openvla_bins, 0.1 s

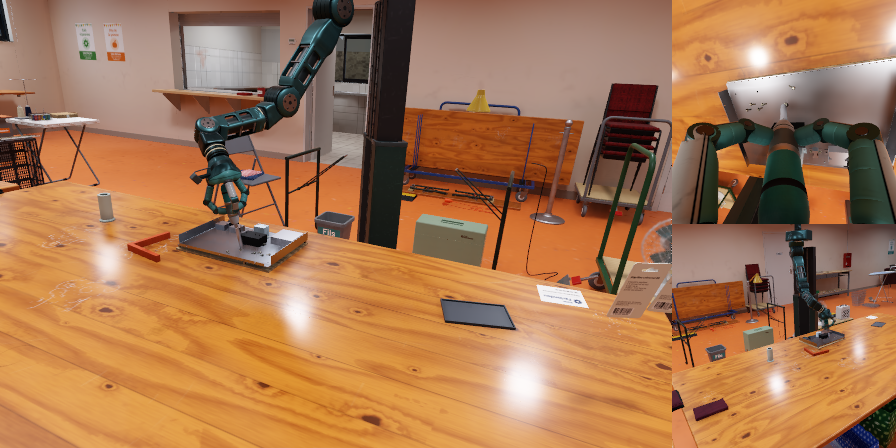R -285 -28 1159, 19 95 23, -45 -13 89, 24, tips 0 -21 135, 18 10 134, -17 10 134. Base. Camera 494, 5 -94 -34

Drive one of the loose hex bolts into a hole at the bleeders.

128 127 128 128 128 128 16 128 128 128 128 128 128 128 128 128 128 128 128
